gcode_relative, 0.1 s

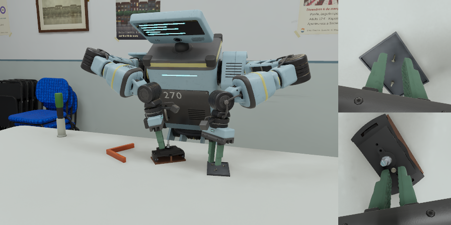R 462 16 62, -6 20 -98, 96 27 -1, 12. L 511 229 44, 7 -6 -100, -61 -79 0, 24. Base. Camera 1408 363 397, -93 -31 -20, -32 95 0

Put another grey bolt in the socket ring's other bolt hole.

T1 G91 G1 X0.0 Y0.0 Z0.0 A0.0 B0.0 C0.0 S21.1
T2 G91 G1 X0.0 Y0.0 Z0.0 A0.0 B0.0 C0.0 S19.9
